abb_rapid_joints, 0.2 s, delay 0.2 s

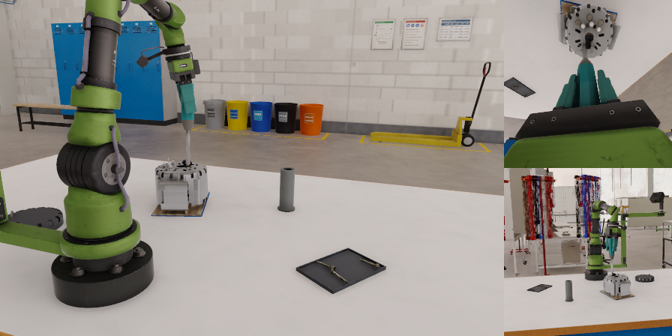R joints 6 8 18 93 -37 87 40, 402 37 272, 13 -13 -98, 77 63 2, 36. Camera -504 -452 383, 91 31 -26, 33 -94 1
MoveAbsJ [6.2,8.2,17.8,93.4,-36.7,87.0,39.7], vmax, fine, tool0;
g_MoveTo 35.6;

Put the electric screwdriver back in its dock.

MoveAbsJ [6.5,7.5,17.7,94.9,-35.5,85.4,39.9], vmax, fine, tool0;
g_MoveTo 26.1;
